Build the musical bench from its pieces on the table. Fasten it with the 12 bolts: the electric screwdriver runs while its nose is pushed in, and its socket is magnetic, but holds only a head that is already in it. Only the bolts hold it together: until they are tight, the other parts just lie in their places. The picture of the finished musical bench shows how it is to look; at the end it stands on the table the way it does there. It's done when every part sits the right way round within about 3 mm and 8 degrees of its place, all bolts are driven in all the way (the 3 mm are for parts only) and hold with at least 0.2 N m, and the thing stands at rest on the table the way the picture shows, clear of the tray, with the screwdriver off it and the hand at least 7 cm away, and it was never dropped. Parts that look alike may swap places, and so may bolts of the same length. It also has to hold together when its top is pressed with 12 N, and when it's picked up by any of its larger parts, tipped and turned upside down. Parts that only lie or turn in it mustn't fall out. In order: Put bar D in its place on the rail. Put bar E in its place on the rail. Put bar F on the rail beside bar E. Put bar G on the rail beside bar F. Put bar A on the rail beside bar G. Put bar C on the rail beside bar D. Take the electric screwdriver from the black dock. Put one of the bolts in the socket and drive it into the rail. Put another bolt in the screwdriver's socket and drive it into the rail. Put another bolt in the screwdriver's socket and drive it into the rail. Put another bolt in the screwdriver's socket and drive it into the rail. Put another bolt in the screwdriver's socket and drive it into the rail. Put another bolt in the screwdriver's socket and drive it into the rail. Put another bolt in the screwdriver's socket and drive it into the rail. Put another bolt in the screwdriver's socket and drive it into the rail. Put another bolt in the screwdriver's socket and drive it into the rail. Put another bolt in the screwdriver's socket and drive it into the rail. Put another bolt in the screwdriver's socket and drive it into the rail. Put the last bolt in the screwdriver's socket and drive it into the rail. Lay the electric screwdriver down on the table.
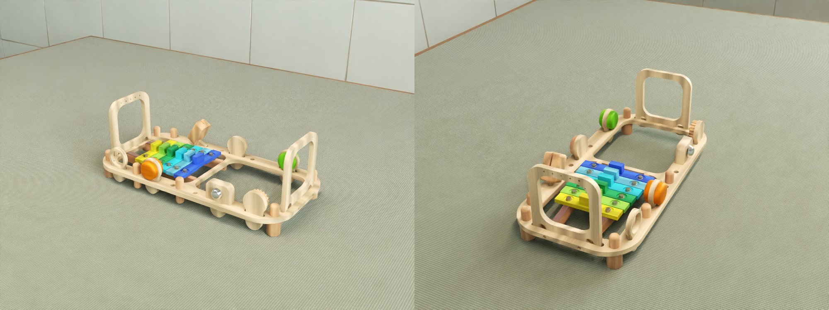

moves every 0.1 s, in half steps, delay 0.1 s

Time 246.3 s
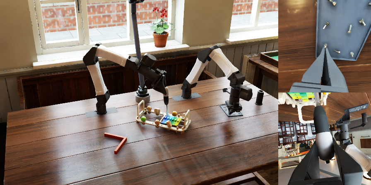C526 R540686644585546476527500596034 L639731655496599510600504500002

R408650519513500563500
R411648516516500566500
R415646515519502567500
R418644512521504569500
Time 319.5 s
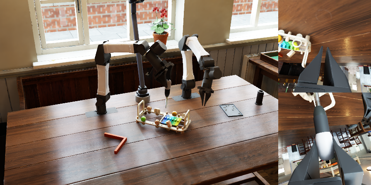C526 R543669627566566464559483579034 L599716649478589460592506462009

R540526456482468503500 L624522573542462488500
R526522468487478497500 L616518582543464490500
R516506477 L610516590543464492500
R512496484 L599516595542466495500
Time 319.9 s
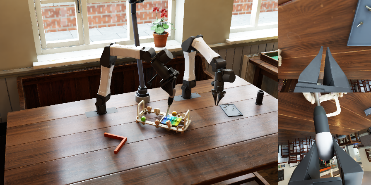C526 R548679621567569472543494590034 L622720664493598484599506489009

R511490487 L587518596541470497500
L572522588535474501500
R510476491 L553526570527480501500
L537528550519486501500
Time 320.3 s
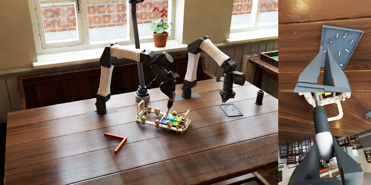C526 R547682620567570473543494590034 L635723679494600505600506508009

L523524529
R512466492492500486500 L512520513
L506512507502500499500
hold
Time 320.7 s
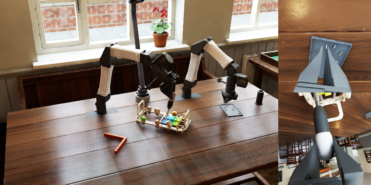C526 R547682620567569473543494590034 L638726682494599508599505511009

hold
hold
hold
hold
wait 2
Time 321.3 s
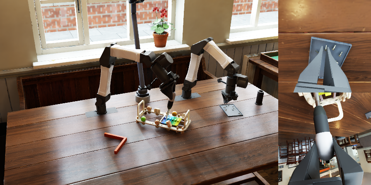C526 R547682620567569473543494590034 L638726682494599509599505511009

hold
hold
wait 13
R512466490
R511468489
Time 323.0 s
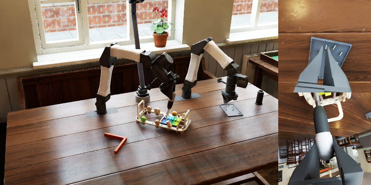C526 R547683620567569473543494590034 L638726682494599509599505511009

R512470490
R512472492
R512472492
R512470490
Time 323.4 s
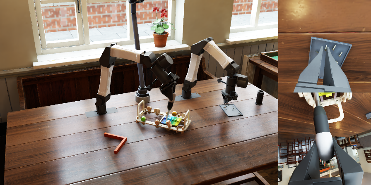C526 R547684620567569473543494590034 L638726682494599509599505511009

R512468492
hold
R512468490
R512470492
